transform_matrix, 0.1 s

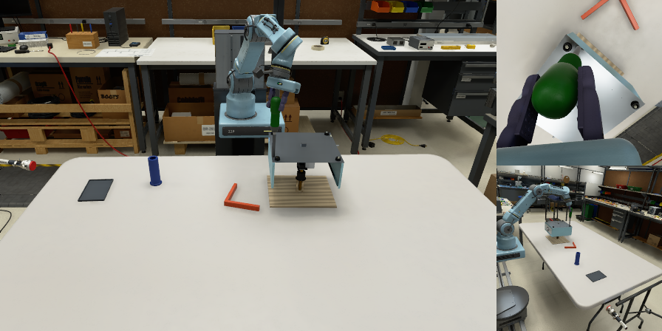R 714 85 383, 29 -24 -92, -64 -77 0, 34. Base. Camera 1881 -39 811, -87 4 -49, 4 100 1
matrix: 0.708 -0.643 0.292 0.714 -0.595 -0.766 -0.244 0.085 0.381 -0.001 -0.925 0.383; gripper: 0.034
base: 0.000 0.000 0.000

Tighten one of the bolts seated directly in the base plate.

matrix: 0.706 -0.649 0.285 0.715 -0.600 -0.761 -0.246 0.085 0.376 0.002 -0.927 0.377; gripper: 0.000
